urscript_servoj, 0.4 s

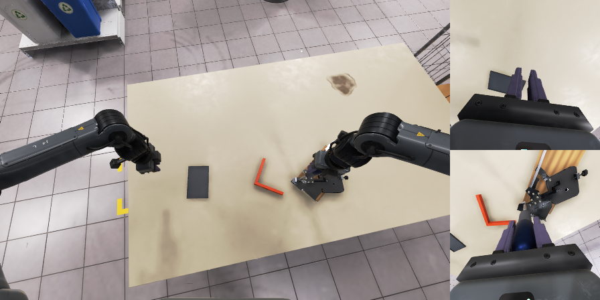R joints 100 62 -123 117 -66 -8 -22, 390 -331 196, 1 -1 -100, -26 -97 0, 35. L joints 72 52 -95 106 -75 -15 62, 419 272 147, -1 0 -100, 99 17 0, 17. Torso joints 503. Base. Head 0 69. Camera 216 0 850, 36 0 -93, 0 -100 0
servoj([1.7370, 1.0748, -2.1422, 2.0484, -1.1535, -0.1337, -0.3852]) # right
rq_move(160) # right
servoj([1.2634, 0.9034, -1.6555, 1.8470, -1.3088, -0.2689, 1.0891]) # left
rq_move(210) # left
set_torso([0.503])
set_base([0.000, 0.000, 0.0000])
set_head([0.0008, 1.2015])

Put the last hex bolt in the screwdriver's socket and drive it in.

servoj([1.7296, 1.0715, -2.1432, 2.0426, -1.1480, -0.1359, -0.3883]) # right
rq_move(255) # right
set_head([0.0021, 1.2015])
